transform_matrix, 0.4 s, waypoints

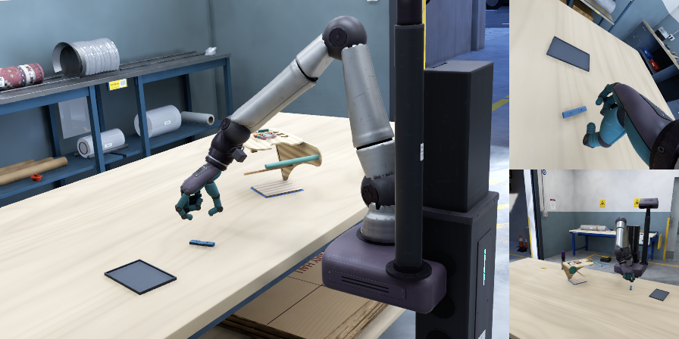R 489 159 60, -1 0 -100, 53 85 0, 24, tips 16 19 107, 16 74 108, 7 43 74, -10 41 66, -21 39 60. Base. Camera -556 1250 622, 60 -75 -28, -79 -60 -6
matrix: -0.848 0.530 -0.008 0.489 0.530 0.848 0.002 0.159 0.008 -0.002 -1.000 0.060; gripper: 0.024; thumb: 0.016 0.019 0.107; index: 0.016 0.074 0.108; middle: 0.007 0.043 0.074; ring: -0.010 0.041 0.066; little: -0.021 0.039 0.060
base: 0.000 0.000 0.000

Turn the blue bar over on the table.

matrix: -0.942 0.328 0.066 0.481 0.327 0.945 -0.023 0.163 -0.070 0.000 -0.998 0.052; gripper: 0.016; thumb: 0.017 0.024 0.107; index: 0.017 0.069 0.108; middle: 0.006 0.043 0.074; little: -0.022 0.040 0.059
